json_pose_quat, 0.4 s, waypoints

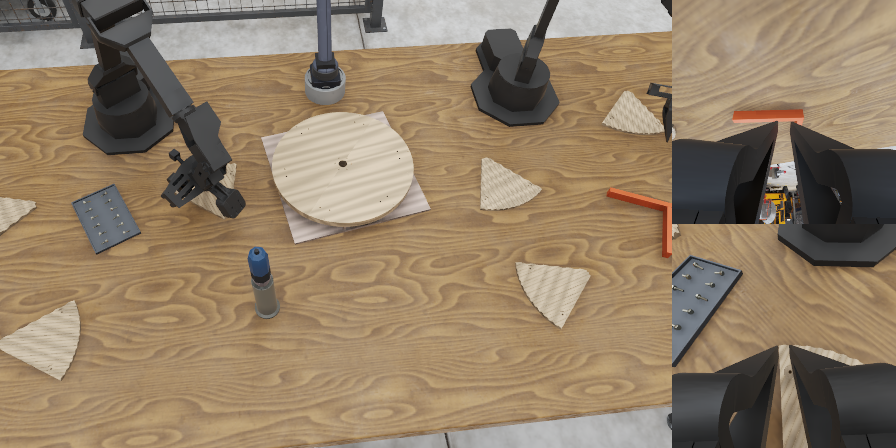R 289 -342 801, -39 -51 -77, -79 61 0, 9. L 315 715 863, 57 -21 -80, 45 89 8, 10. Camera 1031 -111 1744, -54 8 -84, 11 99 2
{"right": {"position": [0.289, -0.342, 0.801], "rotation": [0.305, 0.416, -0.843, 0.152], "gripper": 0.009}, "left": {"position": [0.315, 0.715, 0.863], "rotation": [0.317, 0.231, 0.919, -0.033], "gripper": 0.010}}

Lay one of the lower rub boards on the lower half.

{"right": {"position": [0.290, -0.342, 0.801]}, "left": {"position": [0.241, 0.767, 0.830], "rotation": [0.334, 0.023, 0.942, 0.012]}}
